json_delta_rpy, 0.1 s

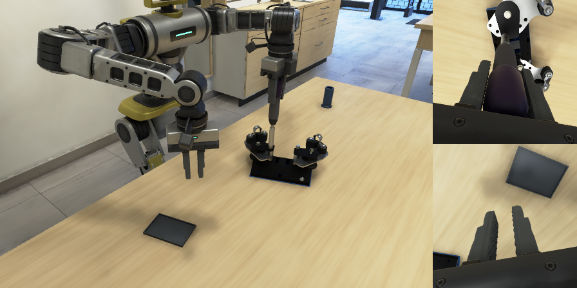R 468 -340 180, 0 0 -100, -65 -76 0, 18. L 478 -6 264, 0 0 -100, -1 100 0, 35. Base. Camera 919 -796 638, -55 66 -51, 77 64 0

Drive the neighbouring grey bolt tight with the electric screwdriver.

{"left": {"position": {"x": 0.0, "y": 0.0, "z": -1.0}, "grip": 0.22}}
